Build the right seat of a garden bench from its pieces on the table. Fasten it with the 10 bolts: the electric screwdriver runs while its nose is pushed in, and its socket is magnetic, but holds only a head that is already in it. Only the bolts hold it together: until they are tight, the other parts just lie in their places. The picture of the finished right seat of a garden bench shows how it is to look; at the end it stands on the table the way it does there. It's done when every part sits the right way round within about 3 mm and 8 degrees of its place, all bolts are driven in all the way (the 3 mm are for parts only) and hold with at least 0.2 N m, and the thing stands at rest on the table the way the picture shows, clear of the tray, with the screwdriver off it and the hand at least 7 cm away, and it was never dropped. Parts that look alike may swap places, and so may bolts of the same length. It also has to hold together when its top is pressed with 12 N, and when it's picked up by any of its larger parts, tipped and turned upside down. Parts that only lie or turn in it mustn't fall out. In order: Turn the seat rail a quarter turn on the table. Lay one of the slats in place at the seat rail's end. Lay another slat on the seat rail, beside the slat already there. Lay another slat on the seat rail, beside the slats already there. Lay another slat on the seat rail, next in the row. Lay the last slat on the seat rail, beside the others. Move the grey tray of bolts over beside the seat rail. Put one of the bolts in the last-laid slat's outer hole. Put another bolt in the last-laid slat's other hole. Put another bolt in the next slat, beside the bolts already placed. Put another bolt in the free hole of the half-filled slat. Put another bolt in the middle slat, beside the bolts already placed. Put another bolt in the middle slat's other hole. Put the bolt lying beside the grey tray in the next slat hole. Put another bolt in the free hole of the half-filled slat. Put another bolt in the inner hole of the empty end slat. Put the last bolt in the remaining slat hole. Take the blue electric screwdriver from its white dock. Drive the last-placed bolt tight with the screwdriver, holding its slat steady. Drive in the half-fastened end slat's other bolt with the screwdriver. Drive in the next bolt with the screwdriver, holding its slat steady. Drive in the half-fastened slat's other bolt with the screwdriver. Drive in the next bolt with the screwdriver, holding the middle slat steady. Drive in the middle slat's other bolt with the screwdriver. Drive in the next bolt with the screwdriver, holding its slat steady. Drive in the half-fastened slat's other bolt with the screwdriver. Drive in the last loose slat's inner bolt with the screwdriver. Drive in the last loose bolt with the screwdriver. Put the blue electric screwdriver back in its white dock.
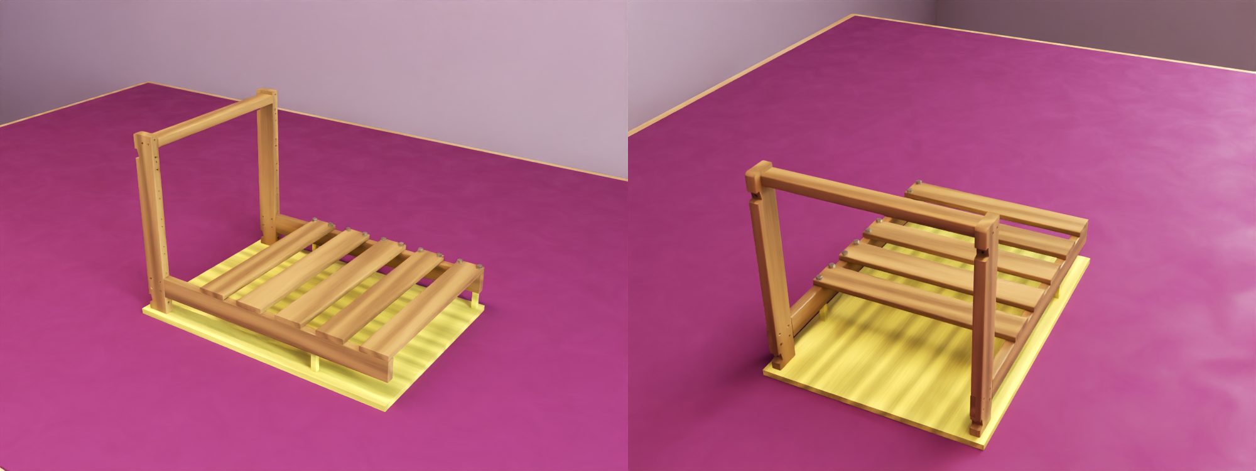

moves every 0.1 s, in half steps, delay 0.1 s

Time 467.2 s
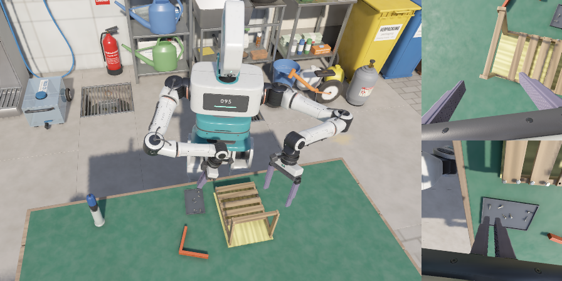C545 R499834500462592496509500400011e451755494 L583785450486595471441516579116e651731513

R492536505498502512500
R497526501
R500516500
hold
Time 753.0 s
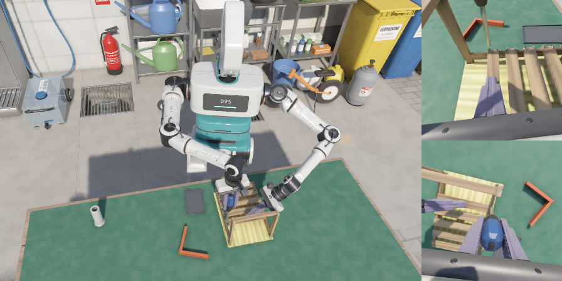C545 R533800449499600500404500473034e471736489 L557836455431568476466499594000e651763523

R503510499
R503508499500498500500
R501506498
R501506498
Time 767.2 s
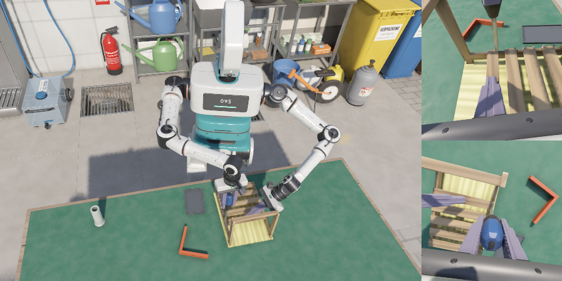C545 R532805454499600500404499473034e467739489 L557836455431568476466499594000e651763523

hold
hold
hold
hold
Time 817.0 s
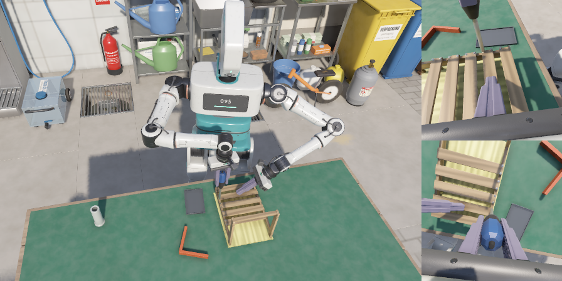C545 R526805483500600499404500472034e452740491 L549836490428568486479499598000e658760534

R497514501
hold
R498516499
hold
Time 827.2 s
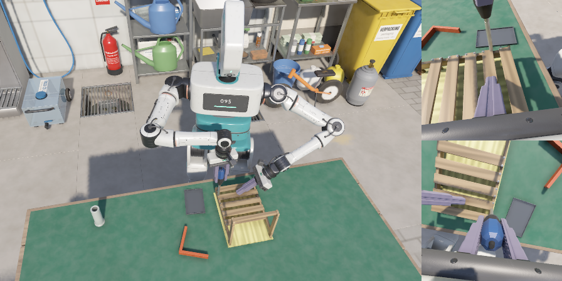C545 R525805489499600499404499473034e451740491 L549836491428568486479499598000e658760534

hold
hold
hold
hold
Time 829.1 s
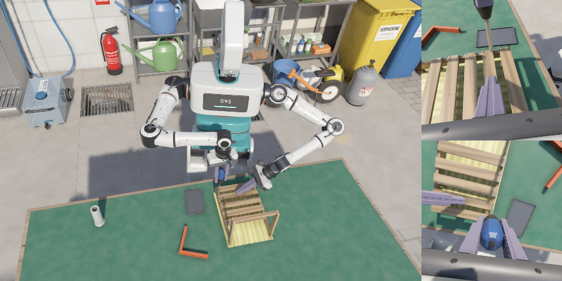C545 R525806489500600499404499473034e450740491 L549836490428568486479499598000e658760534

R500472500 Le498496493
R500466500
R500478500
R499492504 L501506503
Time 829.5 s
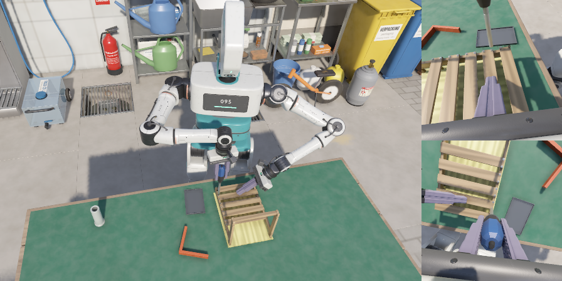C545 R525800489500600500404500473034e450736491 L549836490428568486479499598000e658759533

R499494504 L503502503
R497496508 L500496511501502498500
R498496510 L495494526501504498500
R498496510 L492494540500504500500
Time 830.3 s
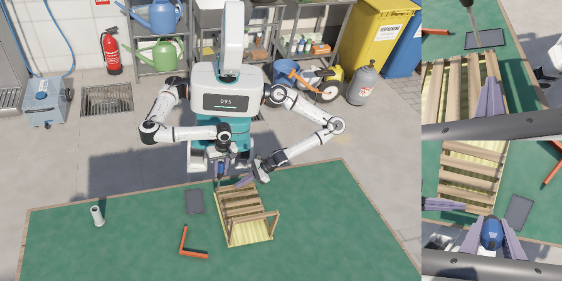C545 R524799493500600500404499473034e450735491 L547836501428569488483498598000e659759536

R498502512 L501508504
R498500510 L501508503
L502510501
hold
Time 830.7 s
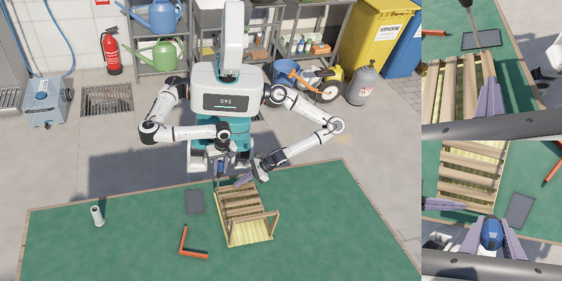C545 R524800495500600500404499473034e449736491 L547836502428568489483499599000e659760537

hold
hold
hold
hold
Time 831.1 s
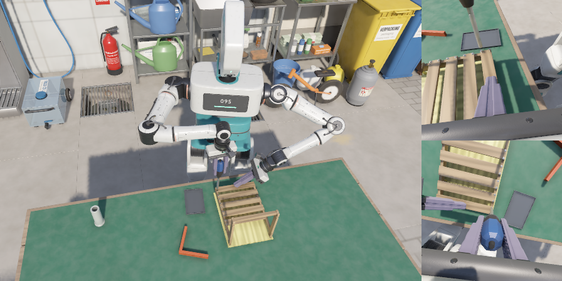C545 R524800495500600500404499473034e449736491 L547836502428568489483499599000e659760537

hold
hold
hold
hold
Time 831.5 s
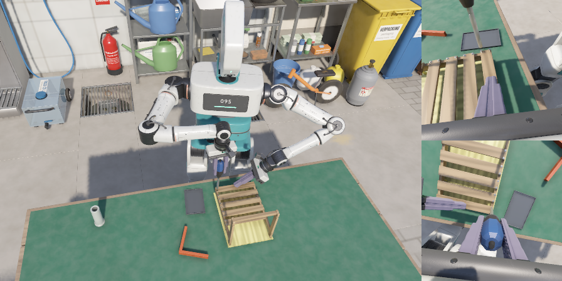C545 R524800495500600500404499473034e449736491 L547836502428568489483499599000e659760537

hold
hold
hold
hold
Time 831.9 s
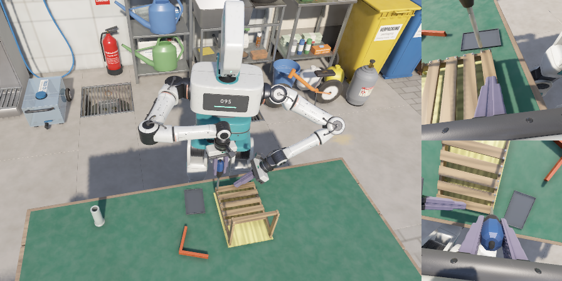C545 R524800495500600500404499473034e449736491 L547836502428568489483499599000e659760537

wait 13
R500500500
R500504500
R500506500
R501510498500498500500
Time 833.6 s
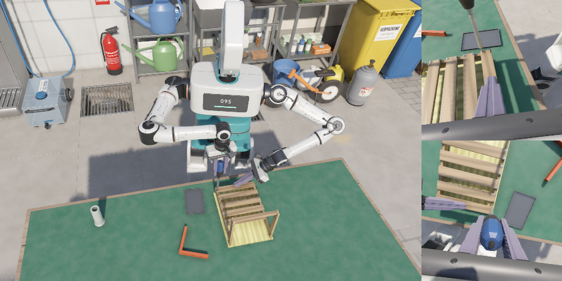C545 R524800495500600500404499473034e449736491 L547836502428568489483499599000e659760537

R501512498
R501510498
R501508498
R500506500
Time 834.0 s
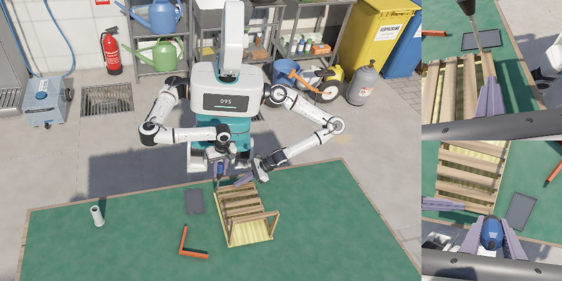C545 R524803495500600500404499472034e449737491 L547836502428568489483499599000e659760537

R498508499
R499512497
R499512497
R500514500
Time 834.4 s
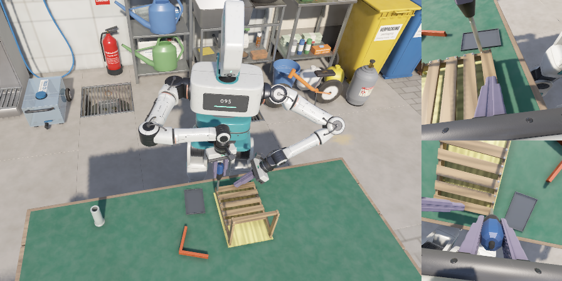C545 R524804495500600499404499472034e449738492 L547836502428568489483499599000e659760537

R499514502
R502516501
hold
R500512500
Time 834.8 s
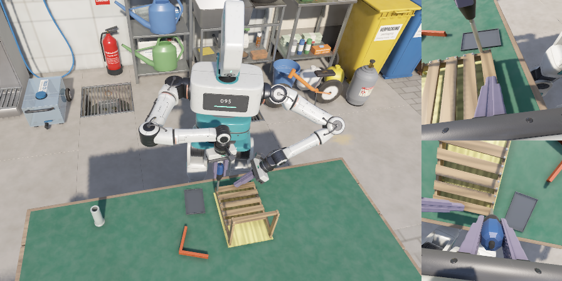C545 R524805495499600500404499472034e449738492 L547836502428568489483499599000e659760537

hold
hold
R500512500
R500514500
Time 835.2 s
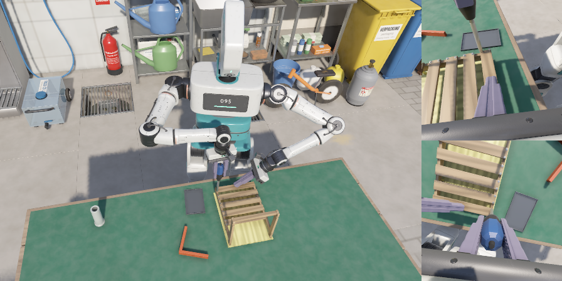C545 R524805495499600499404499472034e450738491 L547836502428568489483499599000e659760537

hold
R498514499
R498516499
hold
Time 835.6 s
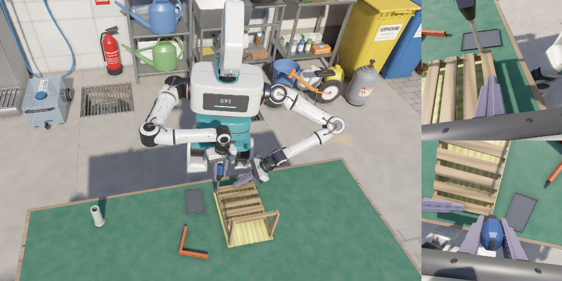C545 R524805495499600500404499472034e450739491 L547836502428568489483499599000e659760537

hold
R500516500
R498518499
hold
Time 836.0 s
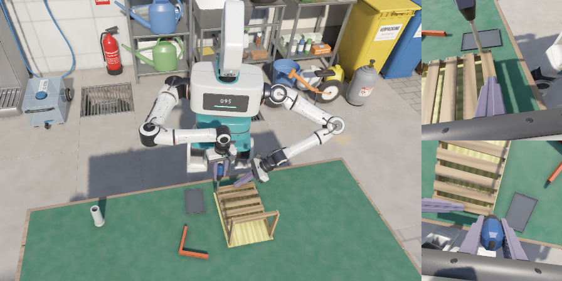C545 R524805495499600500404499472034e449739492 L547836502428568489483499599000e659760537

hold
hold
hold
hold
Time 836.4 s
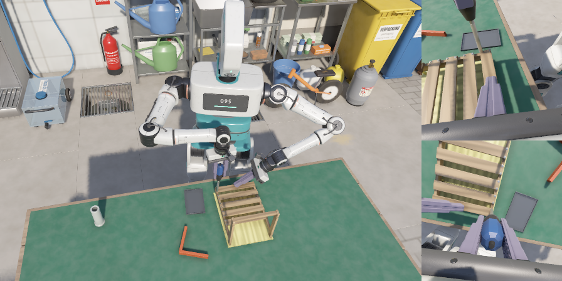C545 R524805495499600500404499472034e449739492 L547836502428568489483499599000e659760537

hold
hold
hold
hold
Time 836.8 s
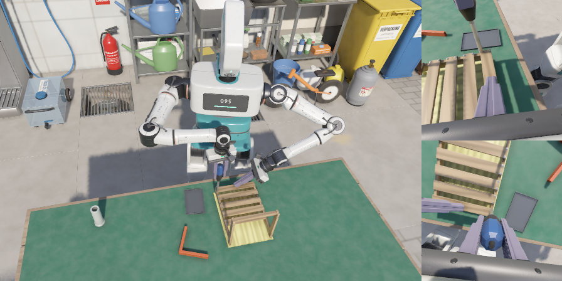C545 R524805495499600500404499472034e449739492 L547836502428568489483499599000e659760537

hold
hold
hold
hold
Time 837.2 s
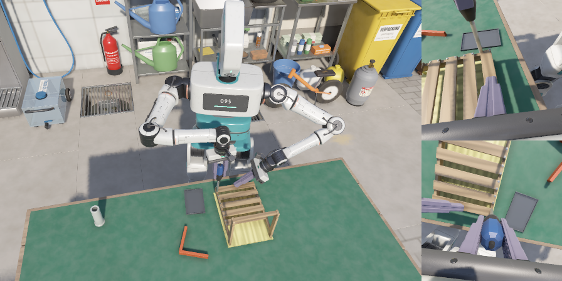C545 R524806495499600500404499472034e449739492 L547836502428568489483499599000e659760537

hold
hold
hold
hold
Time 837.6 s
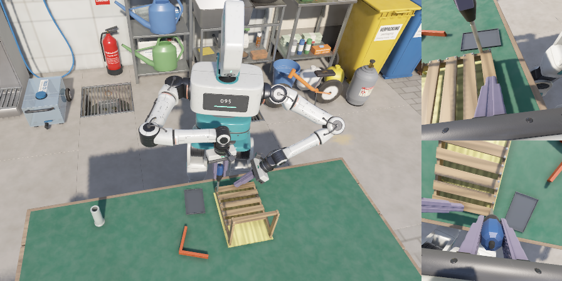C545 R524806495500600500404499472034e449739492 L547836502428568489483499599000e659760537

hold
hold
hold
hold
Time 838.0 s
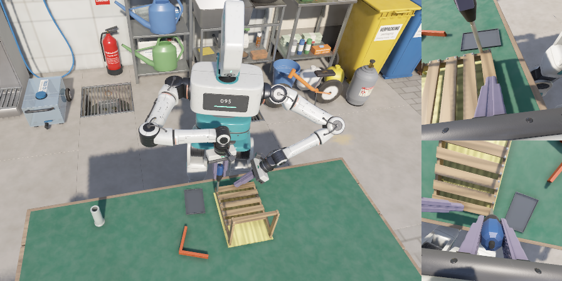C545 R524806495500600499404499471034e449739492 L547836502428568489483499599000e659760537

hold
hold
hold
hold
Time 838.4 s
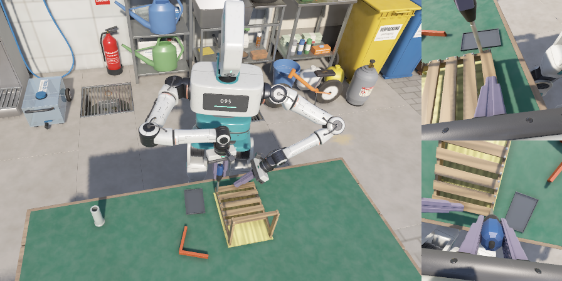C545 R524806495500600500404499472034e449739492 L547836502428568489483499599000e659760537

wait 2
R501506498
R501494498
R500480500
R500470500
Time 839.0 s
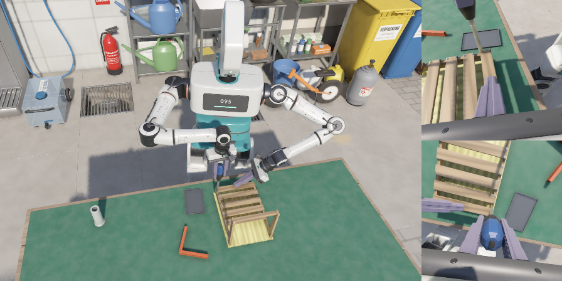C545 R524805495499600500404499472034e449739492 L547836502428568489483499599000e659760537

R500466500
R500480500
R501490504
R500494511
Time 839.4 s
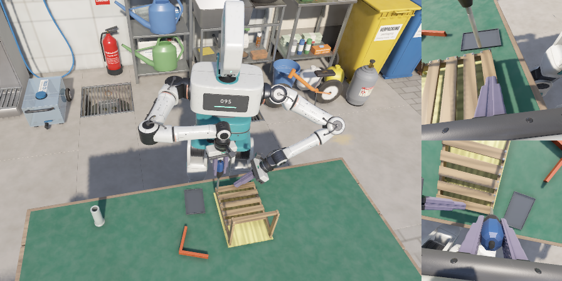C545 R524799495500600500404499472034e449736491 L547836502428568489483499599000e659760537

R499496515
R498496516
R496498518
R496502518
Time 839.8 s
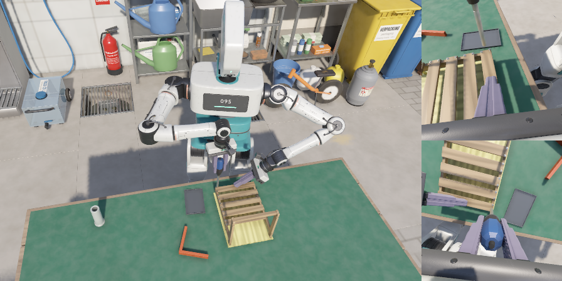C545 R523799498500600499404500472034e449735491 L547836502428568489483499599000e659760537

R497504514
R499502508
hold
hold
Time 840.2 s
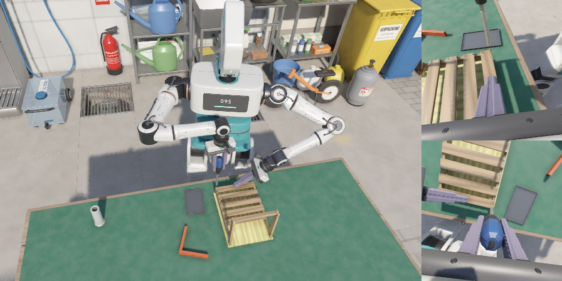C545 R523799501500600500404499472034e449736492 L547836502428568489483499599000e659760537

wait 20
R501502498
R499506497
R499512497
R499512497
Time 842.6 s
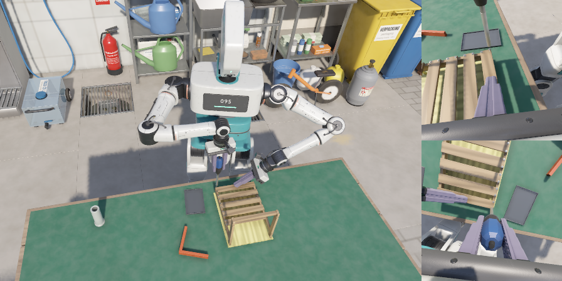C545 R523800501500600500404499472034e449736492 L547836502428568489483499599000e659760537

R499510497498502499500
R497508497
R498508499
R500508500
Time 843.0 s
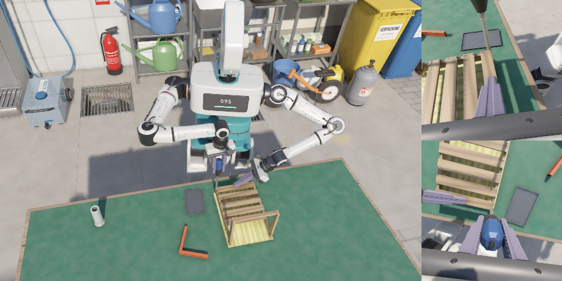C545 R522803500500600499404500473034e448738492 L547836502428568489483499599000e659760537

R500510500
R501512498
R501514498
R500514500
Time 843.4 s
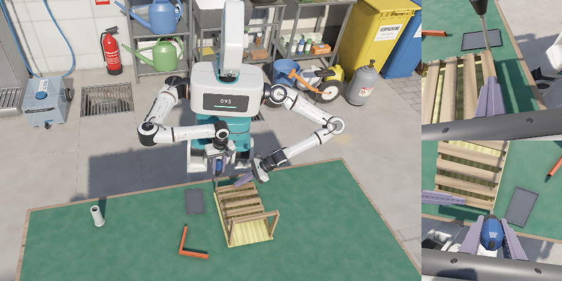C545 R522804500499600499404499473034e448738492 L547836502428568489483499599000e659760537

R502516501
R503518499
hold
R491518501502500505500
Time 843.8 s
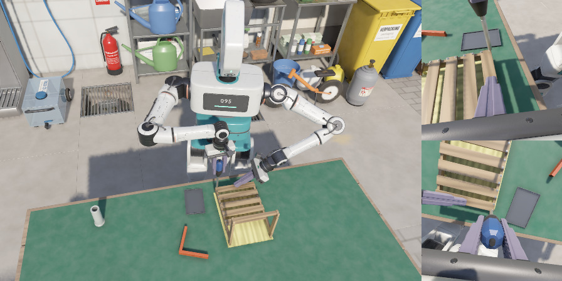C545 R523804500502600498404501473034e448739492 L547836502428568489483499599000e659760537

R496520505
hold
R503512503
hold
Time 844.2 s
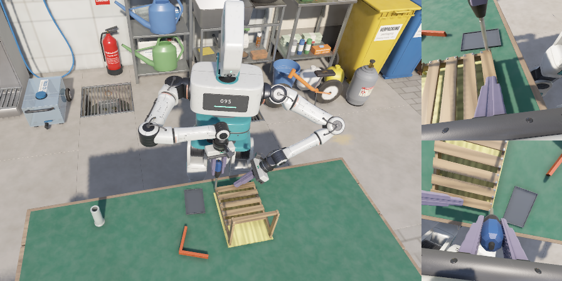C545 R522805500498600498404497473034e449739492 L547836502428568489483499599000e659760537

R507514498
R504514499
hold
R500498500
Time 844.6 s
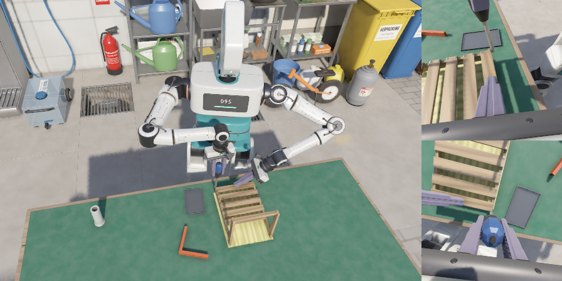C545 R522807500499600499404499473034e448740492 L547836502428568489483499599000e659760537

R500500500
hold
hold
hold
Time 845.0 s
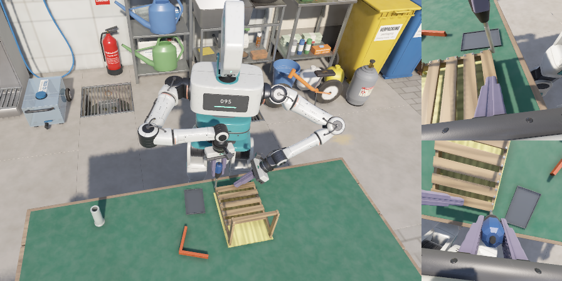C545 R522808500500600499404499473034e448740492 L547836502428568489483499599000e659760537

hold
hold
hold
hold
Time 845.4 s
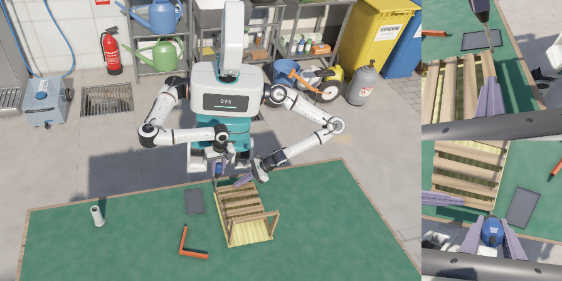C545 R522808500500600499404499473034e448740492 L547836502428568489483499599000e659760537

hold
hold
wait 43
R500500500
hold
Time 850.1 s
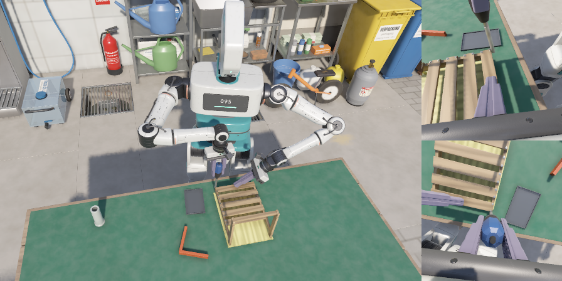C545 R522808500500600499404499473034e448740492 L547836502428568489483499599000e659760537

R499500497
R499500497
hold
R500500500
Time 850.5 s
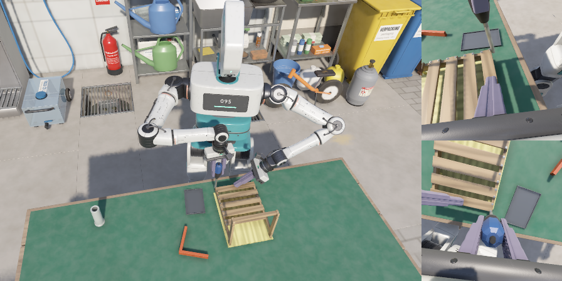C545 R522808500500600500404499473034e448741492 L547836502428568489483499599000e659760537

hold
hold
hold
hold
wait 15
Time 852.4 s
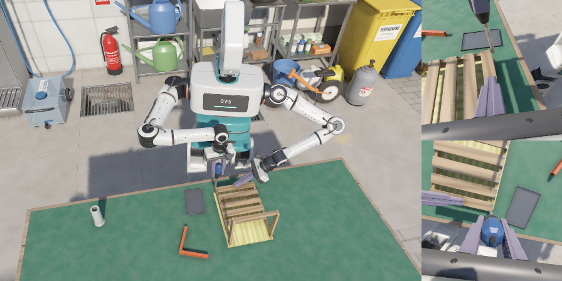C545 R522808500500600499404499473034e448741492 L547836502428568489483499599000e659760537

hold
hold
hold
hold
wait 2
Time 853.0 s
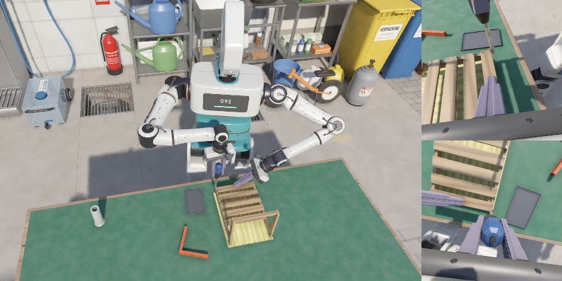C545 R522808500500600499404499473034e448741492 L547836502428568489483499599000e659760537

hold
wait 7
R501492498
R501478498
R503468499
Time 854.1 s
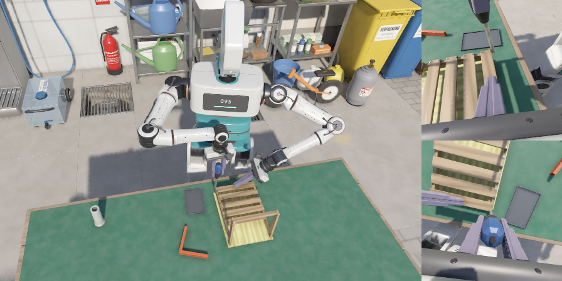C545 R522808500500600499404499473034e448740492 L547836502428568489483499599000e659760537

R503464499
R500468500
R500480500
R500490500
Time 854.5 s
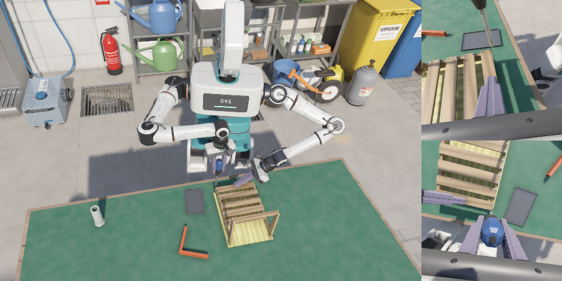C545 R522801500500600499404499473034e448737492 L547836502428568489483499599000e659760537

hold
hold
hold
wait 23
R502502501498500499500
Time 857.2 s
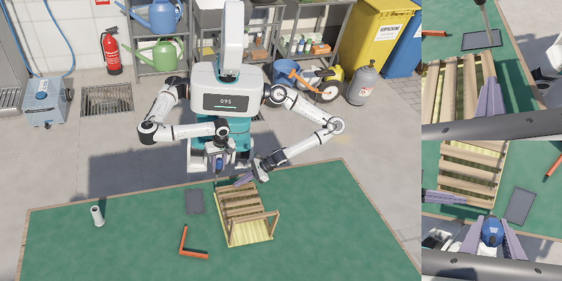C545 R522800500500600499404499473034e448736492 L547836502428568489483499599000e659760537

R502504501494500498500
R502508501491500497500
R502510501491500497500
R500512500494500498500
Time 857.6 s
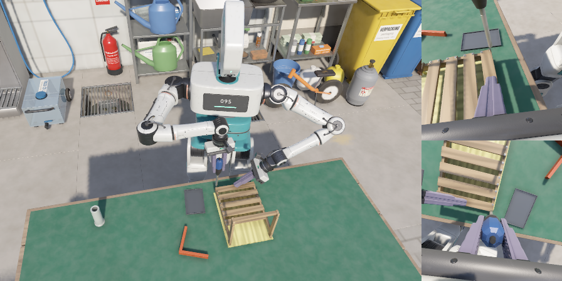C545 R523802500502600494404500473034e448737492 L547836502428568489483499599000e659760537

R500510500
R500508500498500499500
R499508502
R500508500
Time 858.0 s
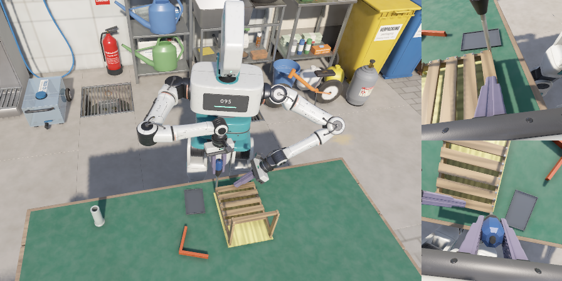C545 R522804500502600491404500473034e447738492 L547836502428568489483499599000e659760537

R500510500
R500510500
R499512502
R500512500
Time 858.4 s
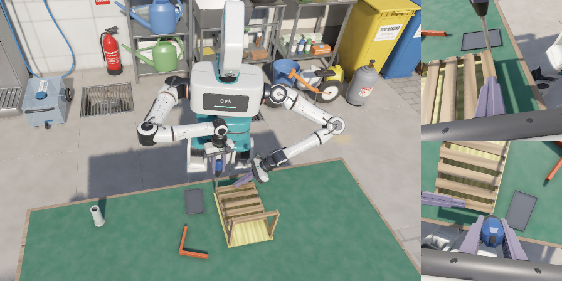C545 R522805500502600491404500473034e447738492 L547836502428568489483499599000e659760537

R500512500
R500514500
hold
hold
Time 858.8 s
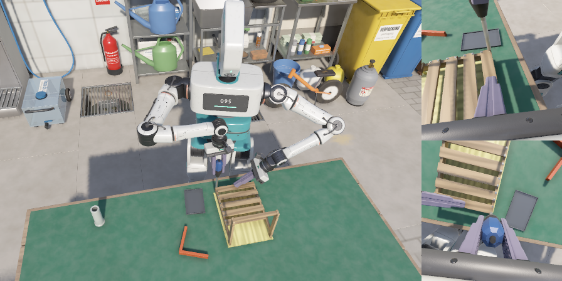C545 R522805500502600491404500473034e447739492 L547836502428568489483499599000e659760537

R497516501
hold
R499516502
R500516500
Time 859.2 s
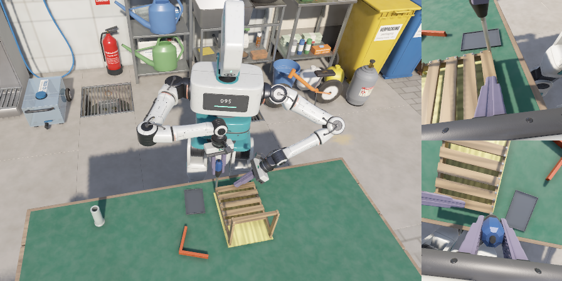C545 R522805500502600491404500473034e447739492 L547836502428568489483499599000e659760537

hold
R499516502
hold
R499518502
